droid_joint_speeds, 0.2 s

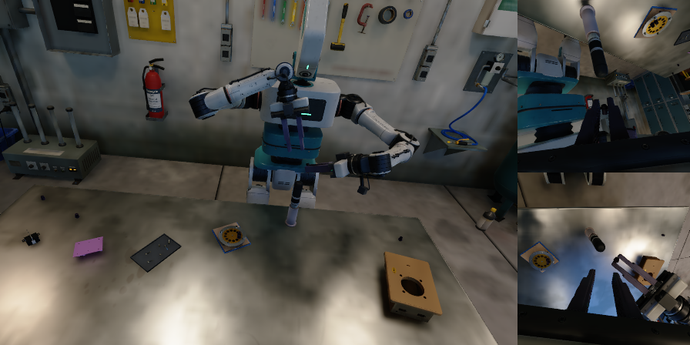R joints 98 27 -60 116 95 -100 101, 391 -30 365, 29 28 -92, 14 93 33, 34. L joints 80 32 -72 77 138 -93 94, 406 36 291, -55 -66 -51, 73 -68 9, 15. Torso joints 349. Base. Camera 1304 -185 855, -83 3 -56, -3 100 9

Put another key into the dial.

[-0.07, -0.12, -0.09, 0.10, -0.20, 0.14, 0.10, 0.73, -0.02, -0.20, 0.06, -0.16, 0.23, 0.10, 0.32, 1.00, 0.000, 0.000, 0.000, 0.00]
